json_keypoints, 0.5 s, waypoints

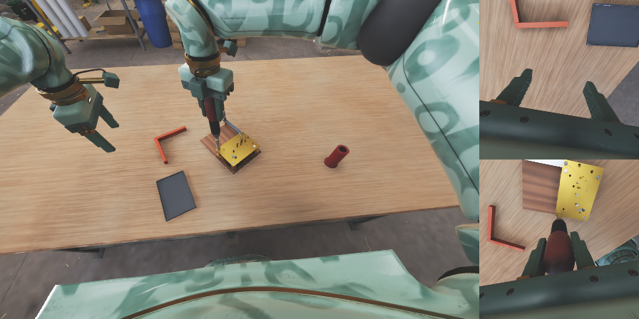R 519 37 211, 0 1 -100, -50 -87 -1, 35. L 492 317 182, 0 0 -100, -98 -20 1, 80. Base. Camera 173 -6 512, 54 -5 -84, -9 -100 0
{"right": {"points": [519.8, 36.0, 331.3, 533.2, 61.1, 211.5, 505.7, 13.0, 211.1]}, "left": {"points": [492.4, 317.0, 302.1, 442.9, 306.6, 182.4, 540.8, 326.7, 181.9]}, "base": [0.0, 0.0, 0.000]}

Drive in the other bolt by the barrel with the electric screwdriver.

{"right": {"points": [518.6, 36.9, 325.3, 530.8, 56.7, 205.4, 508.1, 17.4, 205.2]}, "left": {"points": [491.8, 316.8, 302.7, 442.3, 306.4, 182.9, 540.2, 326.5, 182.5]}, "base": [0.1, 0.5, 0.000]}
